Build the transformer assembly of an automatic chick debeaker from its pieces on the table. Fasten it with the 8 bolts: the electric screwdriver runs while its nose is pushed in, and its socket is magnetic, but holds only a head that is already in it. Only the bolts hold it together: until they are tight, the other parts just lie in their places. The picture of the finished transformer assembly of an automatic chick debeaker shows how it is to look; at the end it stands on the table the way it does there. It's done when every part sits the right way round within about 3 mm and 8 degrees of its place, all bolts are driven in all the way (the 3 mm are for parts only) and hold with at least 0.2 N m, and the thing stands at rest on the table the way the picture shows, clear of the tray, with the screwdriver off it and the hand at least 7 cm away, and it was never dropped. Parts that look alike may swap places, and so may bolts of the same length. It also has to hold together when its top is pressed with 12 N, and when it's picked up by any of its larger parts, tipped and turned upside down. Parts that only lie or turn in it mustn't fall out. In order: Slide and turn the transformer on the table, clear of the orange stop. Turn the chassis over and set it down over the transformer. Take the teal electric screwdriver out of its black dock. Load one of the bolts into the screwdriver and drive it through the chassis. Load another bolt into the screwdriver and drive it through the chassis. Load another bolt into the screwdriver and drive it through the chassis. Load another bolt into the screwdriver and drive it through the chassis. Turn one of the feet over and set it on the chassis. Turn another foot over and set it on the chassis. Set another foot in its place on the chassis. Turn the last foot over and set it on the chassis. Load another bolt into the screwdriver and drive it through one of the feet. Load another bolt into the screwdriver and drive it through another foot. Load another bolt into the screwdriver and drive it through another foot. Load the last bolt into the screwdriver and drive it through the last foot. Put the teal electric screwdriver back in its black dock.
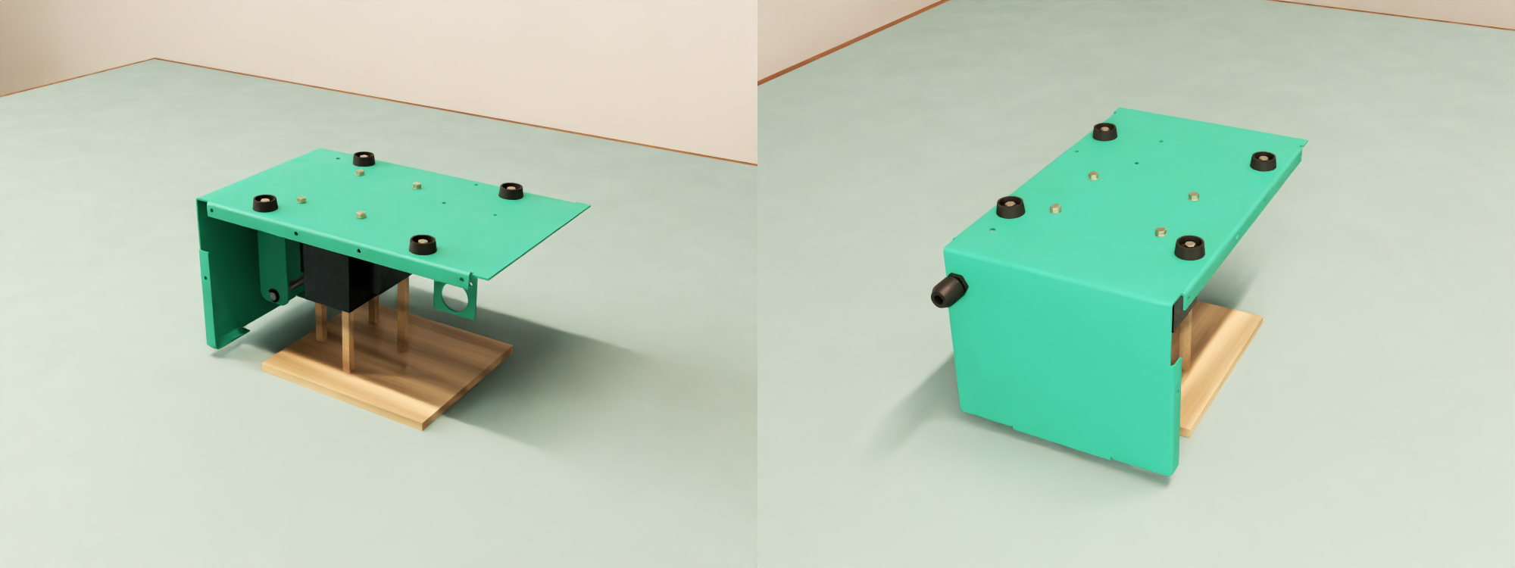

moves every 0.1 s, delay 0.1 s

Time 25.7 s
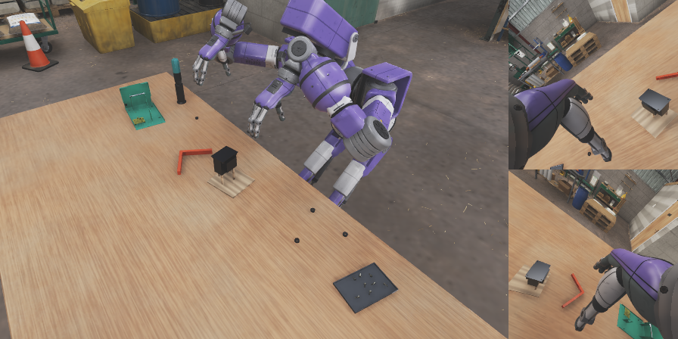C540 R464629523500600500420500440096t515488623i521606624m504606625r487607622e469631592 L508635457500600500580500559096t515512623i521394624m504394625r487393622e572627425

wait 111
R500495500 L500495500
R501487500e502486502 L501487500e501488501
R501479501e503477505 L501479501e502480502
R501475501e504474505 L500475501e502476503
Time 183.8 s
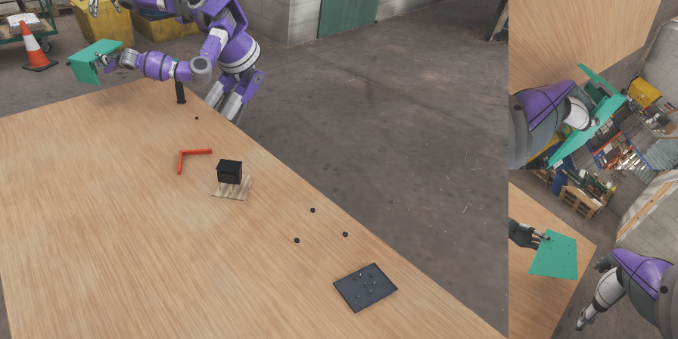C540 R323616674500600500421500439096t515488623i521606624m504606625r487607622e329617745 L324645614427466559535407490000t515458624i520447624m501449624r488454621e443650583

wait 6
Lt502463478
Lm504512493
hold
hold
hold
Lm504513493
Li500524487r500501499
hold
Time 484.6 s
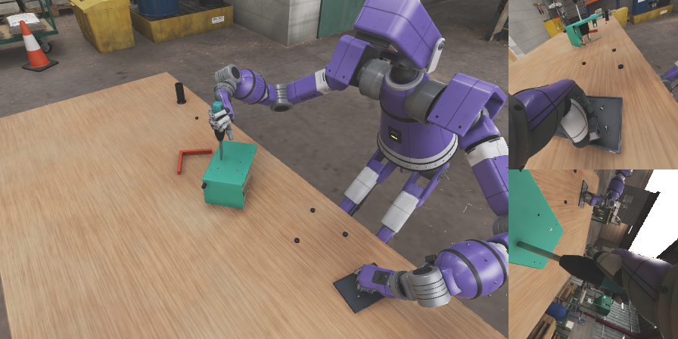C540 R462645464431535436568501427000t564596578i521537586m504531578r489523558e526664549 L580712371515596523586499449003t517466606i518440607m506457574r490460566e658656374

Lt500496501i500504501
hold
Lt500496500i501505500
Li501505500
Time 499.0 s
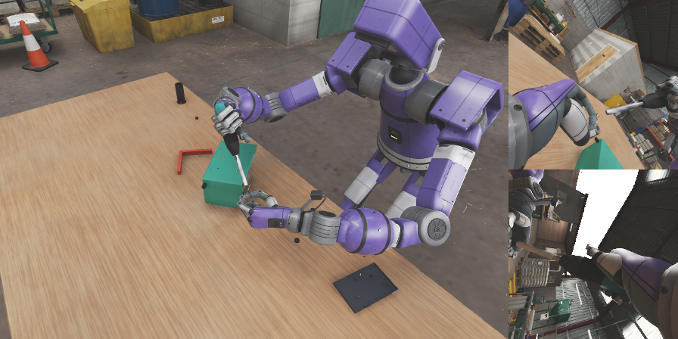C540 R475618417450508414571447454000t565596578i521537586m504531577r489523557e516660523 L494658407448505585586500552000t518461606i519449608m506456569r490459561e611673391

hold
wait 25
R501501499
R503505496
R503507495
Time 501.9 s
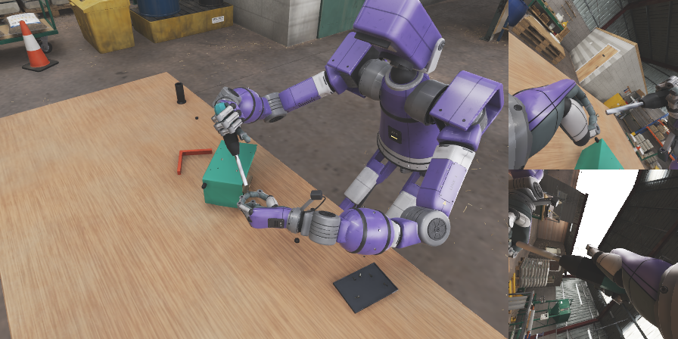C540 R475618417450508414571447454000t565596578i521537586m504531577r489523557e516660523 L494658407448505585586500552000t518461606i519449608m506456569r490459561e611673391

R502506497 Lt499498499
R501504499 L500499500
R501503500
R500502500
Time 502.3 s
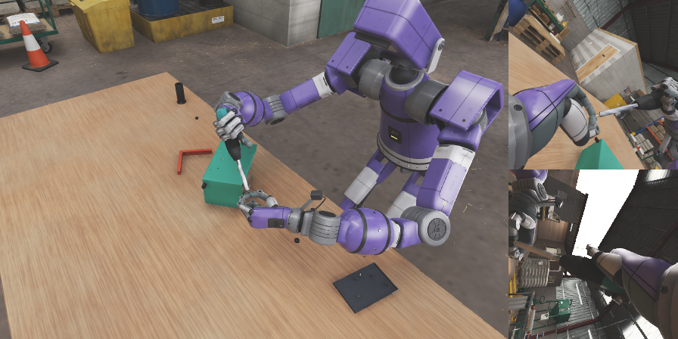C540 R476621415450508414571447454000t565596578i521537586m504531577r489523557e517662522 L494658407448505585586500552000t518461606i519449608m506456569r490459561e611673391

R500501500
hold
Lt501498499
R500500500
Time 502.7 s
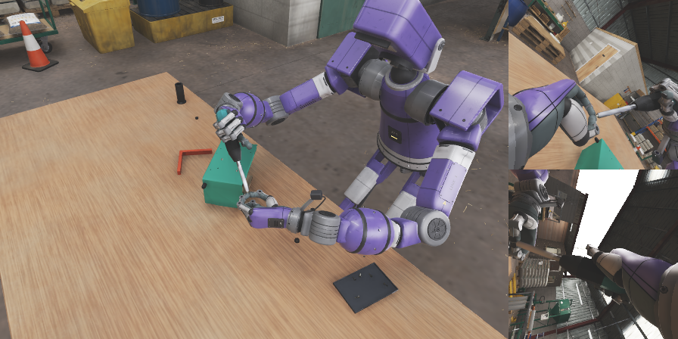C540 R476622415450508414571447454000t565596578i521537586m504531577r489523557e518662522 L494658407448505585586500552000t517461606i519448608m506456569r490459561e611673391

R500501500
R501501501
hold
Ri501499491
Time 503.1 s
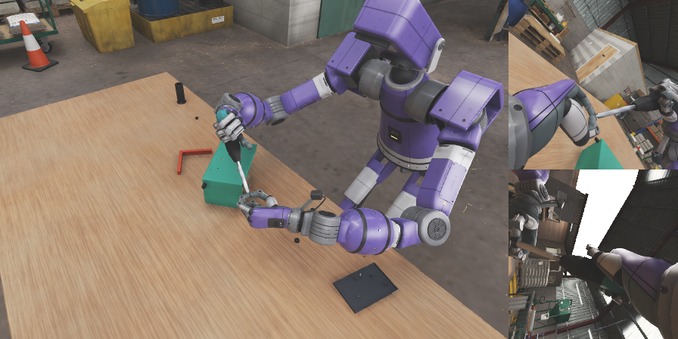C540 R476622415450508414571446454000t565596578i521537586m504531577r489523557e518662522 L494658407448505585586500552000t518461606i519448608m506456569r490459561e611673391

hold
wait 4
Lt501496498i501504498m500499498r500500498
Lm500500497r500500497
Li501505497m500500497
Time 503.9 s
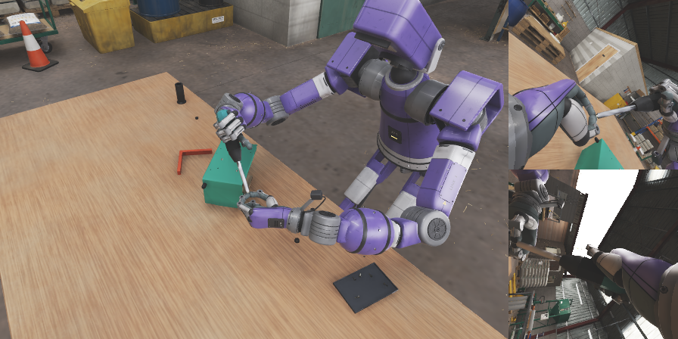C540 R476622415450508414571446454000t565596578i521537586m504531577r489523557e518663522 L494658407448505585586500552000t517461606i519448608m506456568r490459561e611673391

Lm500500497r500499498
Lt501495497r500499498
Lm500499498
Lr499499498
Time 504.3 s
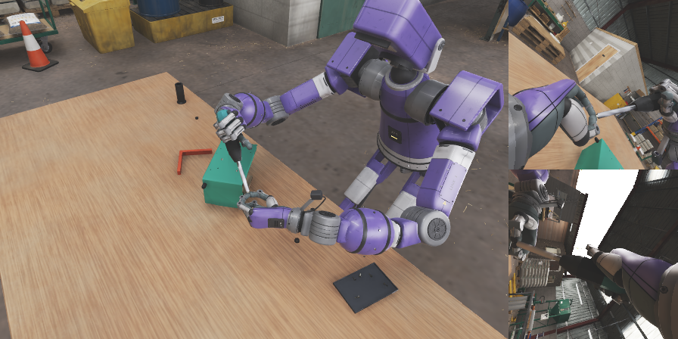C540 R476622415450508414571446454000t564596578i521537586m504531577r489523557e518663522 L494658407448505585586500552000t518461606i519449608m507456564r490458557e611673391

Lm500499499
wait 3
R500499499
R501499499
R501499499
R501499499
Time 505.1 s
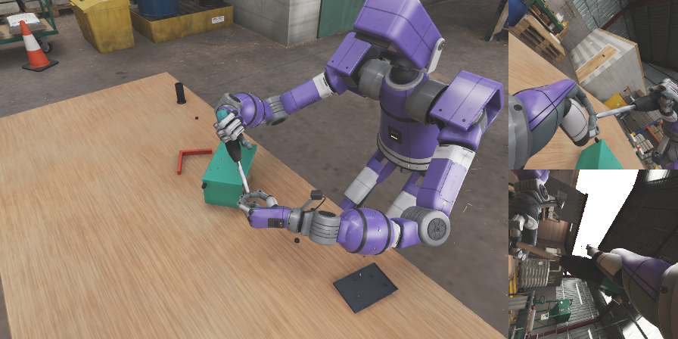C540 R476622415450508414571446454000t565596578i521537586m504531577r489523557e518662522 L494658407448505585586500552000t518461606i519449608m507455563r489457556e611673391

R501499499
R501499498501501500500
R503497495505503500500e492487508
R505496493509505500500 Lt501495498
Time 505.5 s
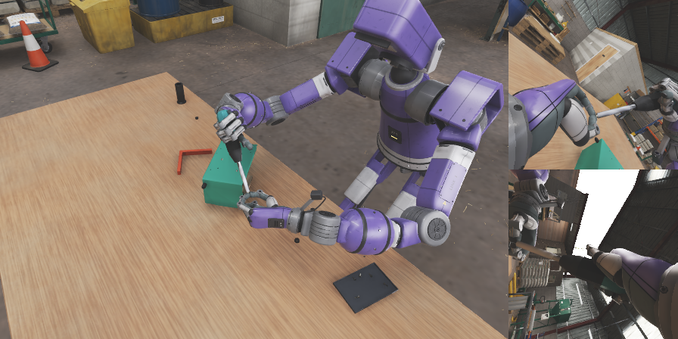C540 R476622415450508414571447454000t565596578i521537586m504531577r489523557e517662522 L494658407448505585586500552000t518461606i519449608m507455563r489457555e611673391

R504495493510508500500 Lt501496498i501504498
R503496494511511499500 Lm500501501r501500501
R503497495510512498500 Lr501501502
R504498496509511499500 Lm500501502
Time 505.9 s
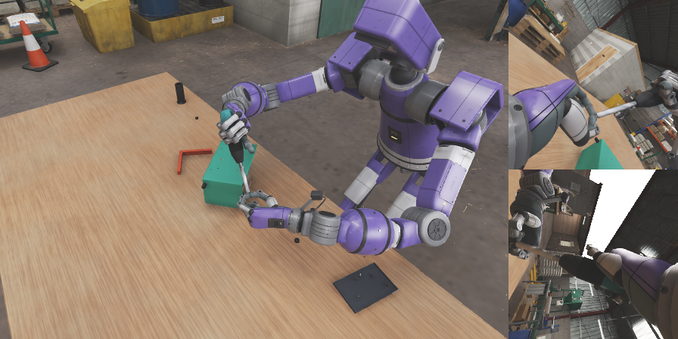C540 R477621411440521423565455438000t565596578i521537586m504531577r489523557e511648528 L494658407448505585586500552000t518461606i519449608m507455563r489457556e611673391

R503498496509512498500 Lm500500501
R501498496509516497500 Lt501495498m500499500r500500499
R501499497509518497500 Lm500499499
R501499498509518497500 Lm500500498r499499499
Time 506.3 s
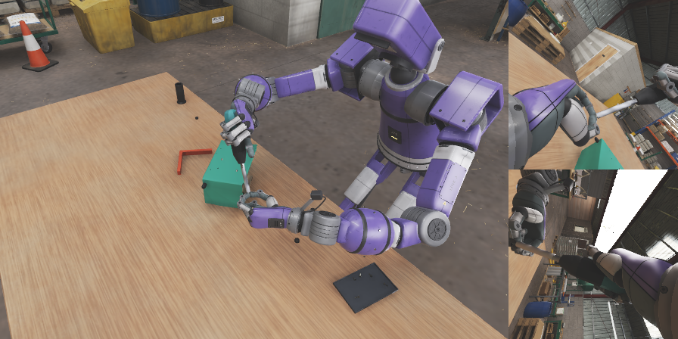C540 R478621410429530436553462424000t565596578i521536586m504531577r489523557e509645524 L494658407448505585586500552000t518461606i520449608m507456565r490458557e611673391

R502499499509518497500
R502499500508519497500 Lm500500499
R502499502506519497500
R501500504504518496500 Li501505497
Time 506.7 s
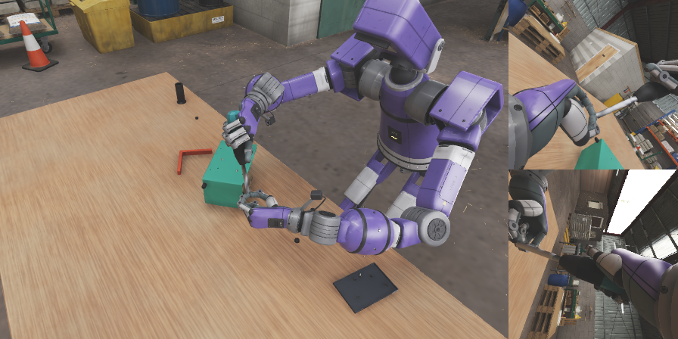C540 R477621411416540464526473407000t565596578i521536586m504531577r489523557e510645513 L494658407448505585586500552000t518461606i520449608m507455563r489457556e611673391

R501501506503519495500
R500501506503519494500
R501502505503518495500
R502502505503518495500
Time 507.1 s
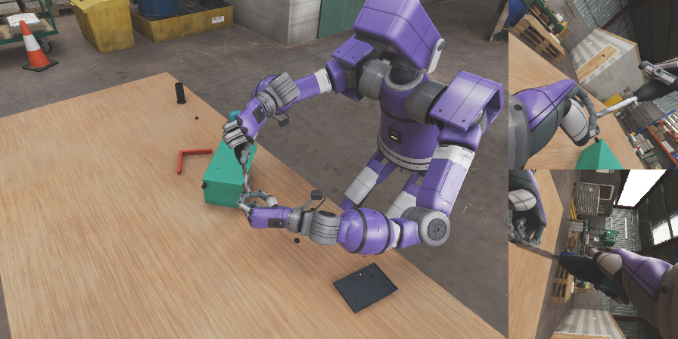C540 R477621414412546490499477403000t565596578i521536586m504531577r489523557e510643503 L494658407448505585586500552000t518461606i520449608m507455563r489457556e611673391

R502501504503514496500
R501499501
R500499501500502498500
hold
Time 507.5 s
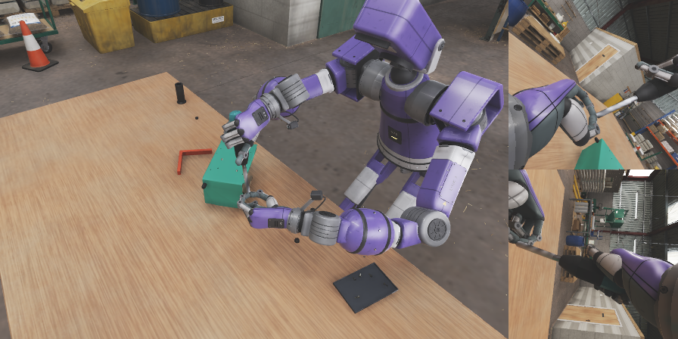C540 R477622416414550507480480404000t565596578i521536586m504531577r489523557e512641496 L494658407448505585586500552000t518461606i520449608m507455563r489457556e611673391

hold
hold
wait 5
R501498500
hold
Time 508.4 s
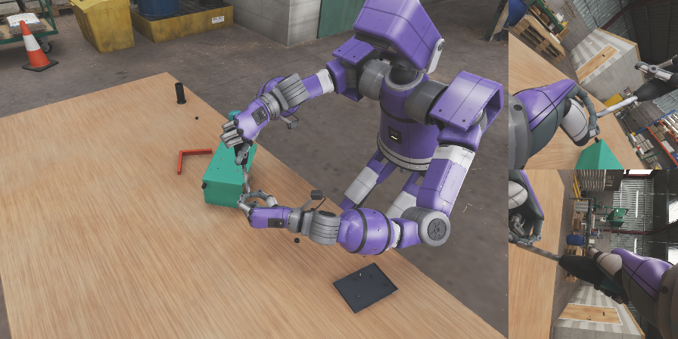C540 R477622416414550508479480404000t565596578i521536586m504531577r489523557e512641496 L494658407448505585586500552000t518461606i520449608m507455563r489457556e611673391

hold
R500498500500500499500
hold
R501499500
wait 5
Lt501495498
hold
hold
hold
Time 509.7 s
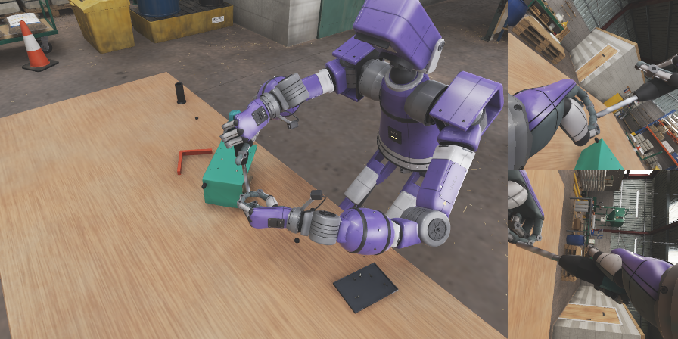C540 R477622416414550508479480404000t565596578i521536586m504531577r489523557e512641496 L494658407448505585586500552000t518461606i520449608m507455563r489457556e611673391

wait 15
Lt502495497
hold
hold
R501499500499500498500
Li500504497
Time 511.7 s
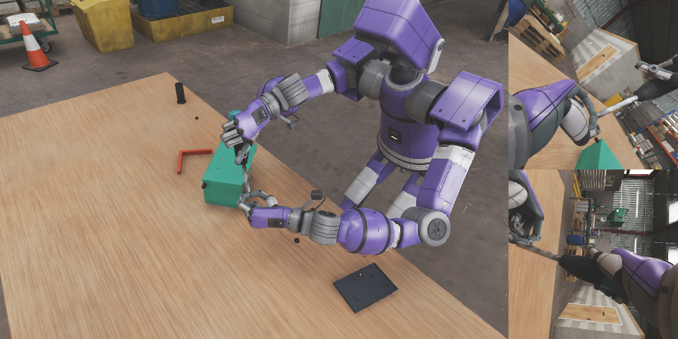C540 R477621416414550508479480404000t565596578i521536586m504531577r489523557e512641496 L494658407448505585586500552000t519461606i520449608m507455563r489457556e611673391

hold
R501499500
hold
L500501501t500496498
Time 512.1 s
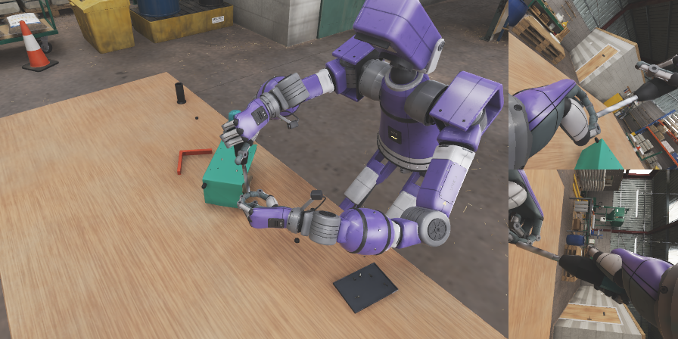C540 R477621416414551508479480404000t565596578i521536586m504531577r489523557e512641496 L494658407448505585586500552000t519461606i520449608m507455563r489457556e611673391

Lt500498499i500502499
L500500500t500501500i500499500
hold
Lt500502500i500498500
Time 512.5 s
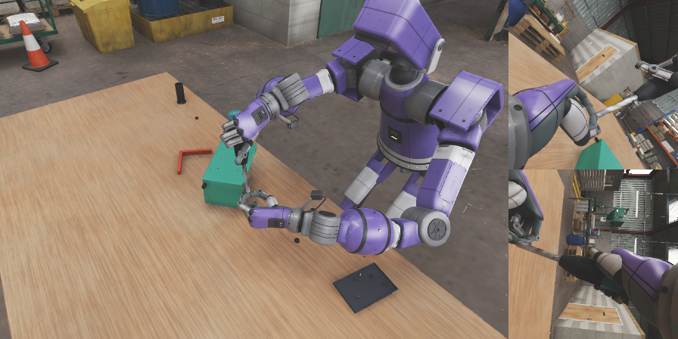C540 R477622416414551508479480404000t565596578i521536586m504531577r489523557e512641496 L494658407448505585586500552000t519462606i520449608m507455563r489457556e611673391

Lt500503500i500497500
Lt500504500i500496500
Lt500504501
Lt500503500
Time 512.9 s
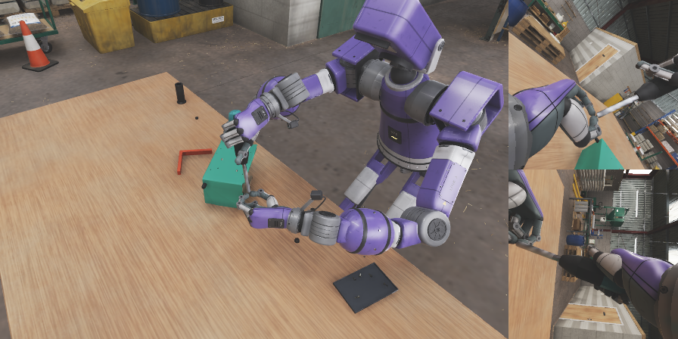C540 R477621416414551508479480404000t565596578i521536586m504531577r489523557e512641496 L494658407448505585586500552000t519465606i520446608m507455563r489457556e611673391

Lt499500500i499497500m500501504r500501503
Lt499498500m500502507r501502506
R500497501 Lm500502507r501503507
R500495501 Lm500500506r500502506
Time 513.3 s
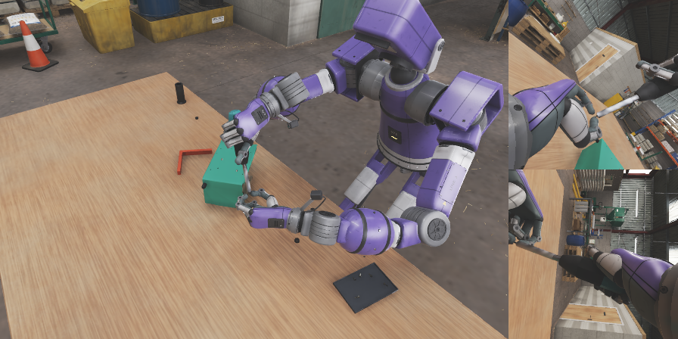C540 R477621416414551508479480404000t565596578i521536586m504531577r489523557e512641496 L494658407448505585586500552002t518466606i519442608m507456566r489458559e611673391

R500492502500500500500 Lm500499504
R499490502 L501500500m500499503r500500502
R499488503 L509502490498500499500m500500502
R499489503 L521504477496500498500t499500500r500500501
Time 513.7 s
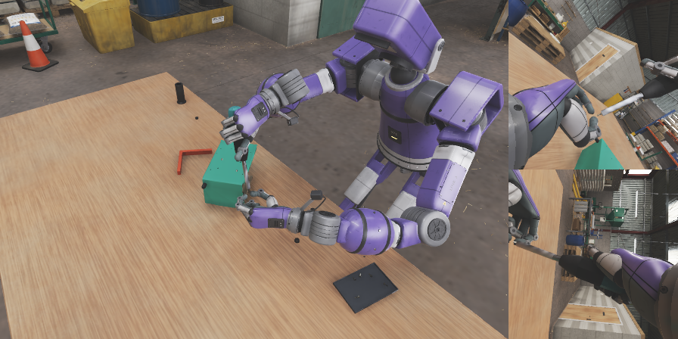C540 R477619417414551508479480404000t565596578i521536586m504531577r489523557e511640496 L494658407448505585586500552001t518465607i519442608m507456573r490460565e611673391

R497495509501495500500 L532505471493500496500r500500501e529492480
R494503518502488502500 L537505474489501494500
R492508524502483504500 L537506477487502492500m500500501
R491509525502482504500 L536507477487502492500
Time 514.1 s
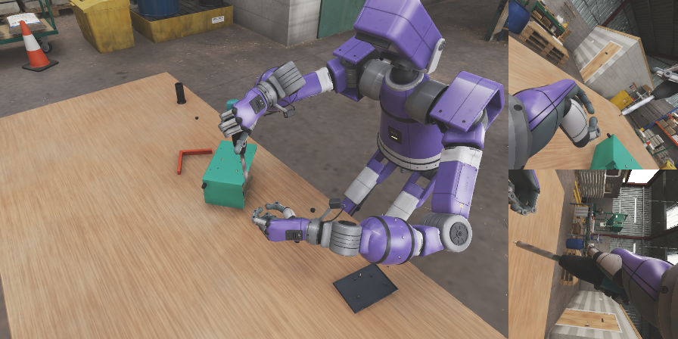C540 R475617421413549501488481403000t565596578i521536586m504531577r489523557e510640502 L506660396449517584586501552001t517465607i519441608m507457574r490460566e622670383

R492508524502483504500 L535507476487501493500
R492508524503483504500 L535507476487501493500
R492508524503483503500 L536507477487502492500
R491509525503482503500 L537507476486502492500
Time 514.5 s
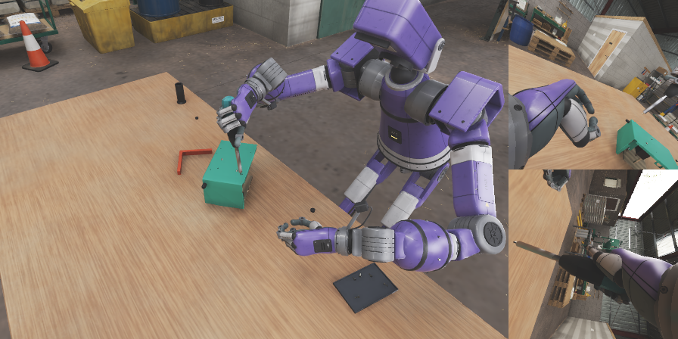C540 R472620430412543480515485402000t565596578i521536586m504531577r489523557e509644524 L522665385453539579586501550001t517465607i519441608m507457574r490460566e636664376

R491509524503482504500 L536507476486502492500
R490509525503482504500 L536508476486501492500
R490510525503482503500 L537508476487501492500e529479493
R489512525503483503500 L537506477487502492500
